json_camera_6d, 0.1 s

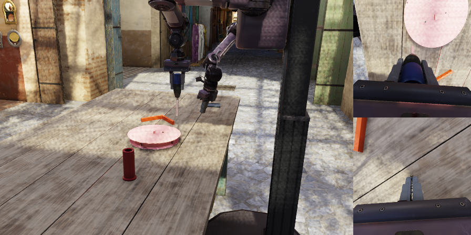R 139 -37 1630, -22 85 47, 68 -21 70, 2. L 3 -140 1401, 0 96 29, -97 -7 24, 37. Base. Camera 1273, 1 -96 -30
{"right": {"position": [0.139, -0.037, 1.630], "rotation": [-0.701, -0.475, 0.532, 0.678, -0.214, 0.703], "gripper": 0.002}, "left": {"position": [0.003, -0.140, 1.401], "rotation": [-0.248, 0.285, -0.926, -0.969, -0.074, 0.236], "gripper": 0.037}, "base": [0.000, 0.000, 0.000]}

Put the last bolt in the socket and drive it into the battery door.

{"right": {"position": [0.131, -0.029, 1.595], "rotation": [-0.850, -0.431, 0.302, 0.437, -0.259, 0.861], "gripper": 0.003}, "left": {"position": [0.003, -0.141, 1.400], "rotation": [-0.247, 0.285, -0.926, -0.969, -0.075, 0.236], "gripper": 0.000}, "base": [0.000, 0.000, 0.000]}
